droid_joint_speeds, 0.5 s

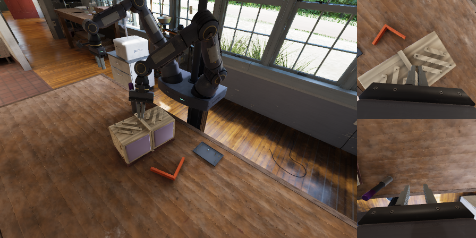R joints 20 18 3 86 -21 71 -11, 453 -400 291, 0 0 -100, 0 -100 0, 36. L joints -21 41 3 94 127 -51 -80, 547 89 216, 35 19 -92, 67 -73 11, 6. Torso joints 536. Base. Camera 900 605 725, -59 -47 -65, -65 76 5

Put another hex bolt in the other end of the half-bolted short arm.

[0.00, 0.00, 0.00, 0.00, 0.00, 0.00, 0.00, 0.67, 0.01, 0.20, 0.08, -0.21, 0.01, -0.12, -0.29, 1.00, 0.000, 0.000, 0.000, 0.000]
